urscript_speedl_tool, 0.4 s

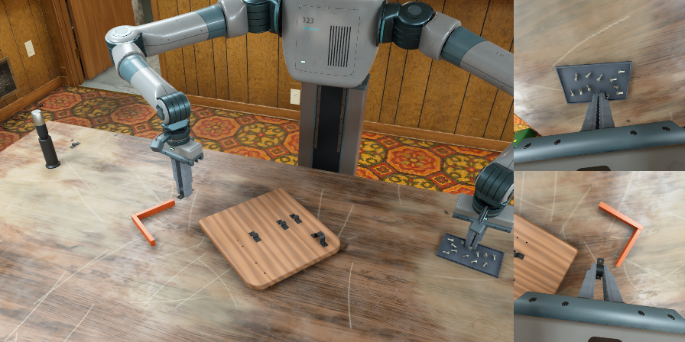R -214 777 1030, 0 100 1, -81 0 58, 15. L 549 839 875, 14 95 28, -89 -1 45, 3. Base. Camera 857, -1 57 82, 100 1 0

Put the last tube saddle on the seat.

speedl(in_tool([0.075, -0.215, 0.003, 0.00, 0.00, -0.77]), a=5) # right
rq_move(255) # right
speedl(in_tool([0.000, -0.001, 0.001, 0.00, 0.00, 0.00]), a=5) # left
rq_move(254) # left
set_base([0.000, 0.000, 0.000])
